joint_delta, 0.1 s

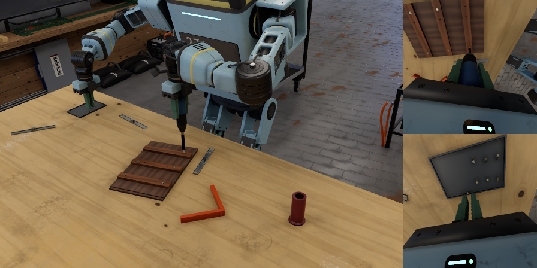R joints -16 66 14 111 -117 77 103, 288 -514 40, 1 0 -100, -100 -1 -1, 8. L joints 95 23 -89 124 78 -94 11, 320 47 184, -1 0 -100, -100 -1 1, 35. Torso joints 471. Base. Camera 1262 930 836, -66 -56 -50, -63 78 -3

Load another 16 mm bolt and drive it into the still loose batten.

R500500500500500500500501 L497503497499495502497465
